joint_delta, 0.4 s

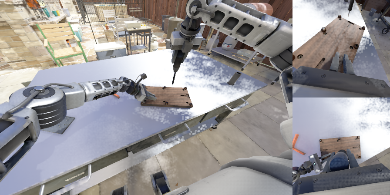R joints 98 56 -80 95 -98 96 -129, 515 -311 260, 30 -7 -95, -24 -97 0, 34. L joints 80 -7 -114 45 -23 38 -78, 508 -194 47, -4 -79 -62, -100 5 0, 14. Torso joints 351. Base. Head -18 45. Camera 118 -25 466, 67 -21 -71, -30 -95 0

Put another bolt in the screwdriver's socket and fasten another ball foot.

R468553495419465453434490 L488493501483497501492500 B500500500
